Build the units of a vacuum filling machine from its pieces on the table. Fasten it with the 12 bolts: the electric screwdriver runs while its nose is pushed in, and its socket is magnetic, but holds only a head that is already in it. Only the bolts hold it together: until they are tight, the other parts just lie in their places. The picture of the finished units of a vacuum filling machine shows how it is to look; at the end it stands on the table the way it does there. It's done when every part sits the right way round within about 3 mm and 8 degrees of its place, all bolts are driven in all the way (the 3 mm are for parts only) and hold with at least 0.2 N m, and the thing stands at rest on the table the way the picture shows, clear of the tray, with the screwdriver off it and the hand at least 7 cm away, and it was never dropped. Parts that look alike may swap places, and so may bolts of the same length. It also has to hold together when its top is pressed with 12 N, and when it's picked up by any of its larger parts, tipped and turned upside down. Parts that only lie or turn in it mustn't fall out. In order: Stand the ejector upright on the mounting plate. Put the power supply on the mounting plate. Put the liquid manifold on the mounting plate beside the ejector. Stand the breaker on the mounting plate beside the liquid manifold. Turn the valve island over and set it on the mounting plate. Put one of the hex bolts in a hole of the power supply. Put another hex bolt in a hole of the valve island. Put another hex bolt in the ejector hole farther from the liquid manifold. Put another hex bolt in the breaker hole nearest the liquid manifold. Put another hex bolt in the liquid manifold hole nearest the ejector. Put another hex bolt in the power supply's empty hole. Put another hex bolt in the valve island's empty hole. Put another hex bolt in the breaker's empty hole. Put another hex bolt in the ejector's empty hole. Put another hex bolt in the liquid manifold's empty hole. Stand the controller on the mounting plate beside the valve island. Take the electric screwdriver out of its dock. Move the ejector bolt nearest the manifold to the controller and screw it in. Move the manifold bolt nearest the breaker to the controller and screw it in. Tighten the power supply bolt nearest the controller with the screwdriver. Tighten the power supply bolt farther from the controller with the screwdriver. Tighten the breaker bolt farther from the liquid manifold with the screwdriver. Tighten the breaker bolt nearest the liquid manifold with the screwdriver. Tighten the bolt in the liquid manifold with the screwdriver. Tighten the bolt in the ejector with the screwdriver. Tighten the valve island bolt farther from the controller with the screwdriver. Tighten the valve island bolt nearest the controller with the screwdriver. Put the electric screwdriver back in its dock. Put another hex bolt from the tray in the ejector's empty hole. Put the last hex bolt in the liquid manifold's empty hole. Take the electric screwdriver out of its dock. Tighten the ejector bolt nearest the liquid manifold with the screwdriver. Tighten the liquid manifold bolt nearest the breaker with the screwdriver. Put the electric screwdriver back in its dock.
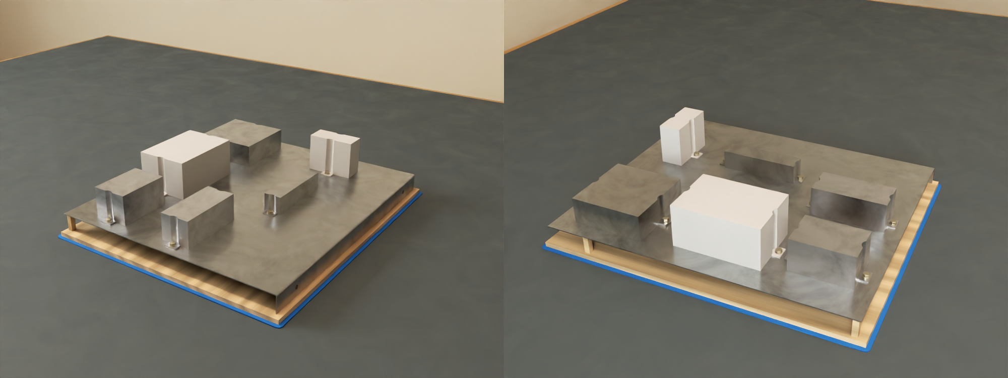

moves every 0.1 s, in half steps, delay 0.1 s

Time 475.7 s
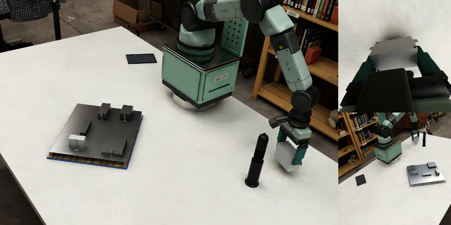C534 R613715512500600499525500403087e576591549

R414508564500554500500
R423508558502548500500
R442508545502538502500
R461514528502526502500
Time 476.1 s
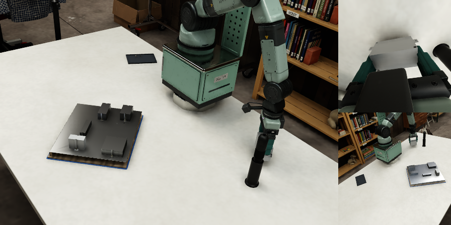C534 R596717525500600500487500401087e574584553

R482522513
R495522505500502500500
R500518502500500500514
R500510500
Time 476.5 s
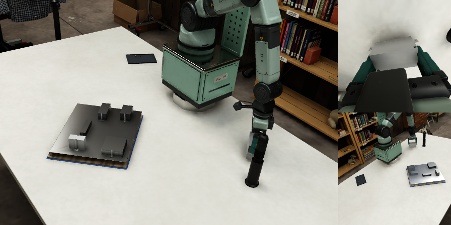C534 R593721528499600500479500402087e575587551

hold
hold
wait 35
R500496500
R498484500499500496500
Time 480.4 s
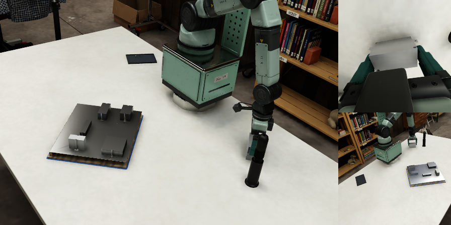C534 R593722528499600500479500402094e575587551

R494478501498500487500
R485482504495500471500
R479488504492500454500
R477490504488500449500
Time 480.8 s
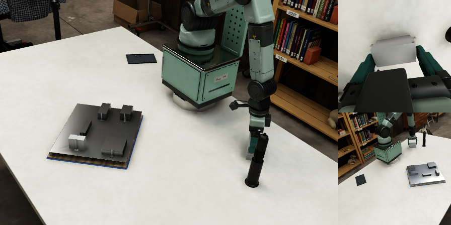C534 R591718528515599497479500402094e556583547

R477490504489500447500
R477488506489500445500e297560475
R473488505488500441500e286584495
R481490505489500445500
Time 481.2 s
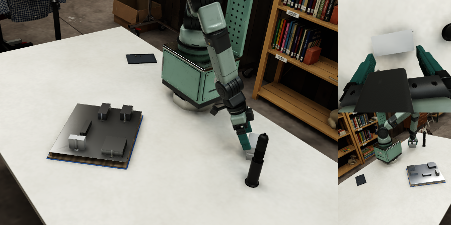C534 R585716530552585489479500402094e514595542

R498498502494502466500
R506506499497502483500
hold
hold
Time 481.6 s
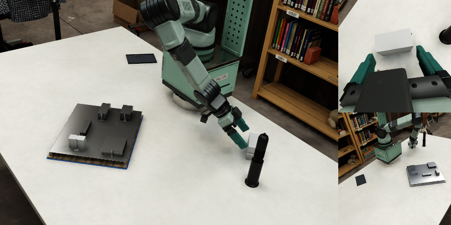C534 R585716530569571485478500402094e499606543

hold
hold
R500502500
hold
hold
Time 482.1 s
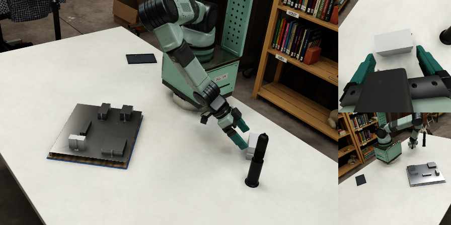C534 R585716530569571485478500402094e499607543

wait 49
R506506499
R513514498
R519518495
R523520494
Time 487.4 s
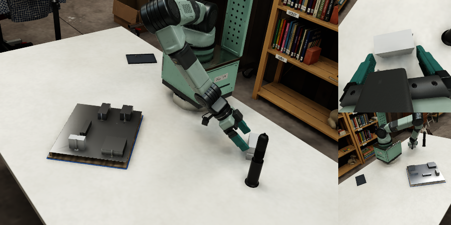C534 R587718529569571485478500402094e502609541

R519518495
R515514496
R509508497500498500500
hold
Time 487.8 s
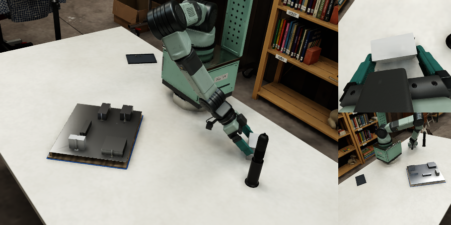C534 R591721528569571485479500402094e505611539

hold
R500500500500500500460
R500500500500500500460
R500500500500500500460
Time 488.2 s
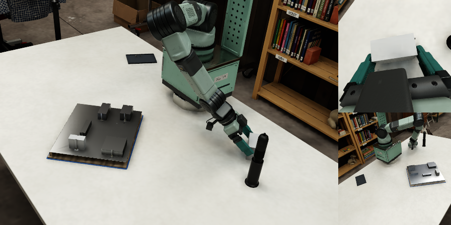C534 R591721528569571486479500402088e505612539

R500500500500500500490
R500500500500500500490
R500500500500500500490
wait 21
R500498500
R498484500
R496468499500500502500
R484458499501500506500
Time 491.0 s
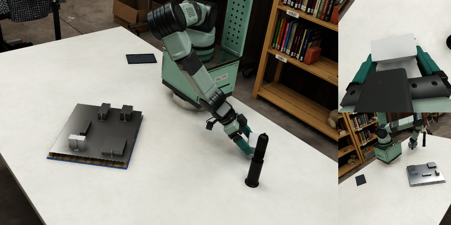C534 R590719528569571485479500402087e505608540

R466456496502500511500
R437468491504500521500
R411486489507498532500
R397496486508498538500
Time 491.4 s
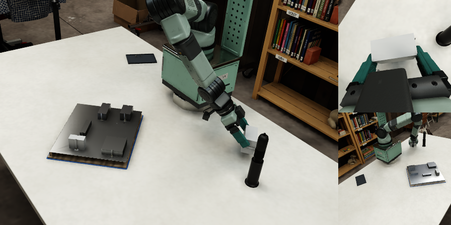C534 R580712527559580488479500402087e503594547

R393498486507498540500
R393496487507498540500
R390496489507498540500
R390494491507498540500
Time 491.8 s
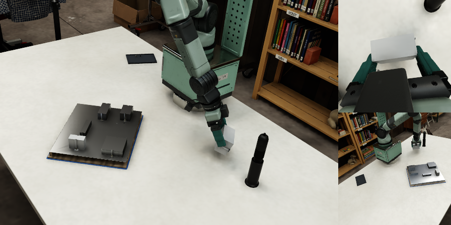C534 R557711525534594493481500402087e506584552

R385494494507498542500
R388496501507498542500
R389496507507498540500
R388492513507496542500
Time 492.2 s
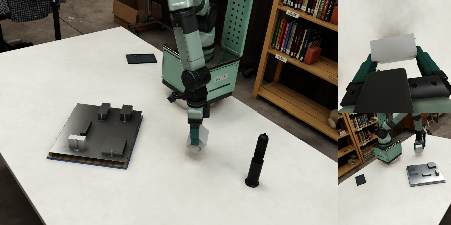C534 R533710524504600499482500402087e514577554

R388490515507496542500
R389490519507498542500e546492494
R392490526507498542500
R393488530507498544500
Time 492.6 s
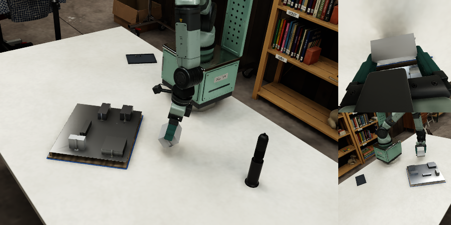C534 R509709529474597504484500401087e523575553

R395486533505498541500e544512481
R396486537505496541500
R399488541505496541500
R408492539505498539500
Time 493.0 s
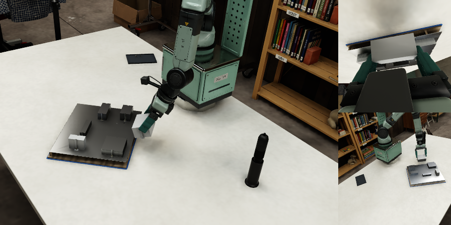C534 R487706536447584507486500401087e532579549

R419498537506498536500
R445514525504498523500
R471530513502498513500
R487536506
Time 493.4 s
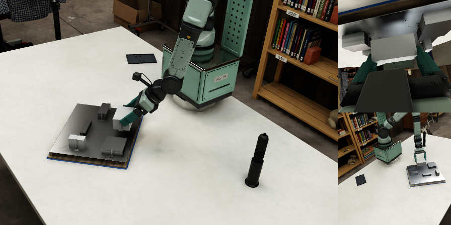C534 R472708543430571509487500401087e533588542

R495532503
R500518502
hold
hold
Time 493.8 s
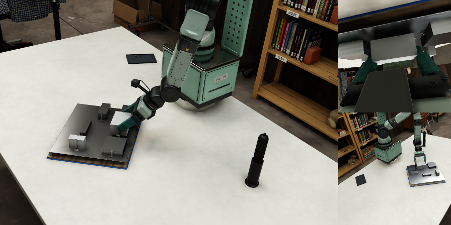C534 R471713543429570509488500401087e532593539

hold
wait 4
R500500500500500502500
hold
hold
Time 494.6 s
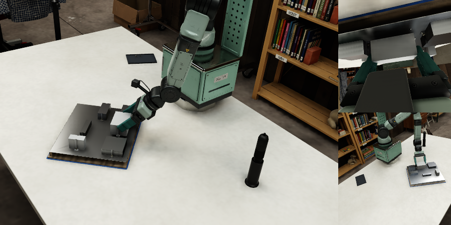C534 R471713543429570508488500401087e533593539

R500502498
R500504500500502498500
R502506500
R502506500500500498500
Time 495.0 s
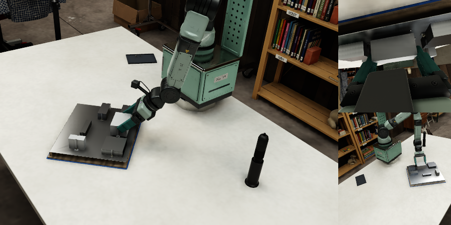C534 R471714543430570509487500401087e532594539

R502506500
R500504500
R500504500
R500504500
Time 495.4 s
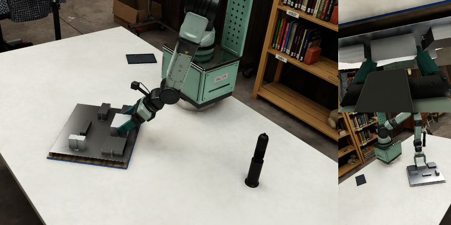C534 R471716543430571509487500401087e532595539

R500504500
R500504500
hold
hold
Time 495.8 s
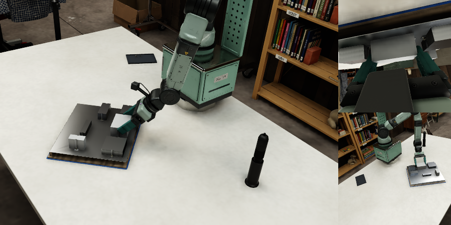C534 R471716543430571509487501401087e532595538

hold
hold
hold
hold
